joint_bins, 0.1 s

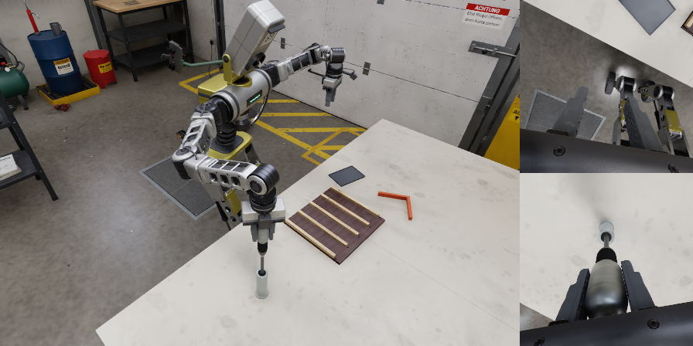R joints 96 66 -78 63 -95 107 -132, 463 -519 293, 0 1 -100, 78 63 0, 36. L joints 107 72 -82 123 -72 107 54, 331 290 320, 0 1 -100, 1 -100 -1, 44. Torso joints 408. Base. Camera 769 -1037 1011, -40 66 -63, 85 52 0

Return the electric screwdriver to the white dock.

119 131 127 132 130 119 129 59 128 128 128 128 128 128 128 102 128 128 128 128
